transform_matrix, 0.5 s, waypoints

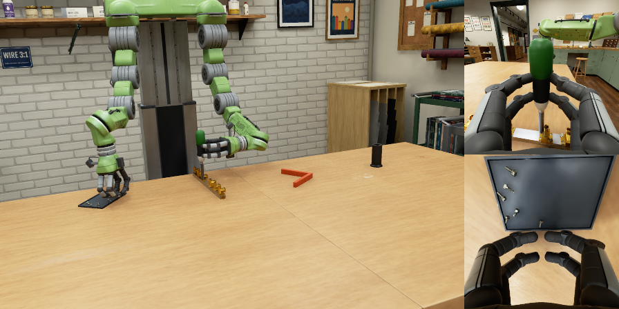R 566 -338 781, 7 8 -99, -79 62 0, 8, tips 18 -12 130, 18 12 131, -18 12 130, -18 -12 130. L 514 -12 892, 17 -98 2, -98 -17 -2, 21, tips 19 18 145, 18 -20 145, -18 -19 145, -18 19 145. Base. Camera 1921 -415 1242, -91 34 -25, 36 93 -5
right matrix: -0.613 -0.787 0.066 0.566 -0.783 0.617 0.082 -0.338 -0.105 -0.002 -0.994 0.781; gripper: 0.008; thumb: 0.018 -0.012 0.130; index: 0.018 0.012 0.131; middle: -0.018 0.012 0.130; ring: -0.018 -0.012 0.130
left matrix: -0.020 -0.985 0.172 0.514 0.012 -0.173 -0.985 -0.012 1.000 -0.018 0.016 0.892; gripper: 0.021; thumb: 0.019 0.018 0.145; index: 0.018 -0.020 0.145; middle: -0.018 -0.019 0.145; ring: -0.018 0.019 0.145
base: 0.000 0.000 0.000

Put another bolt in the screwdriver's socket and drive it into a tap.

right matrix: -0.613 -0.787 0.065 0.567 -0.783 0.617 0.082 -0.338 -0.105 -0.001 -0.995 0.781; index: 0.018 0.012 0.130; middle: -0.018 0.012 0.131
left matrix: -0.021 -0.985 0.171 0.513 0.006 -0.171 -0.985 -0.012 1.000 -0.020 0.009 0.888; gripper: 0.007; thumb: 0.018 -0.012 0.129; index: 0.017 0.024 0.117; middle: -0.019 0.023 0.118; ring: -0.019 -0.025 0.116
